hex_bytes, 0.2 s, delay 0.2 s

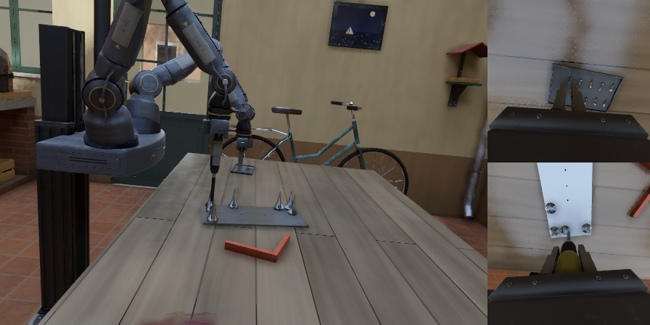R -60 243 1026, -1 100 0, 14 0 -99, 35. L 20 379 1568, -1 100 0, 2 0 100, 8. Base. Camera 415, 2 23 97, 100 -9 0

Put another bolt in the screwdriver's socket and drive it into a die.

80280182C800800800FF2808808847800800800EAB800800800
